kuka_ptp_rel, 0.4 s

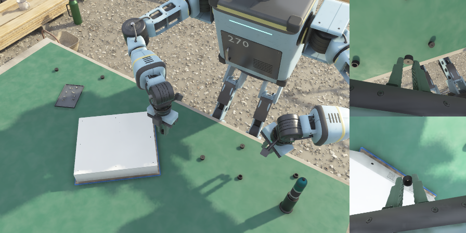R joints 101 29 -91 88 80 -83 60, 531 -141 854, 0 0 -100, 0 100 0, 18. L joints 94 59 -85 115 92 -80 29, 394 239 863, -19 -21 -96, -40 -87 27, 18. Torso joints 435. Base. Camera 1137 315 1819, -54 -36 -76, -55 83 0

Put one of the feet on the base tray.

R: PTP_REL {A1 0.90, A2 1.41, A3 1.48, A4 -6.06, A5 1.51, A6 -0.73, A7 -7.75}
R: GRIP(0.1)
L: PTP_REL {A1 -1.62, A2 4.39, A3 3.67, A4 3.45, A5 0.87, A6 8.16, A7 -14.05}
L: GRIP(0.2)
